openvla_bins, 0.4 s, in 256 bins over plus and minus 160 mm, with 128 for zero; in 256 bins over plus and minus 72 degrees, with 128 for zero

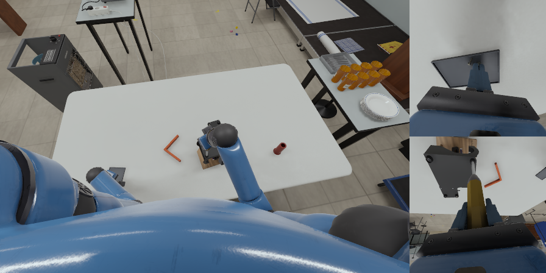R 2 12 716, -26 6 96, -83 50 -26, 36. L -510 266 939, -14 41 90, -40 81 -43, 2. Base. Camera 977, 0 -46 -89

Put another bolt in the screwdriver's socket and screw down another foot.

128 128 129 128 128 128 72 147 109 112 131 134 118 0 128 128 128
